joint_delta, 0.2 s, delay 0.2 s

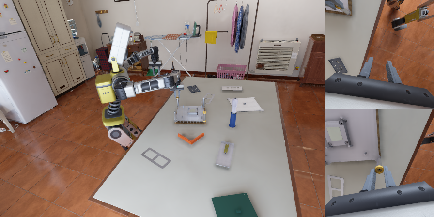R joints 94 8 -105 75 -82 75 -11, 481 11 121, 0 4 -100, -97 24 1, 23. L joints 91 57 -69 118 -79 109 -57, 368 231 273, 0 0 -100, -87 50 1, 37. Torso joints 380. Base. Camera 72 -1347 873, 17 84 -52, 96 -25 -9

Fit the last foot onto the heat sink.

R503500502500504507499487
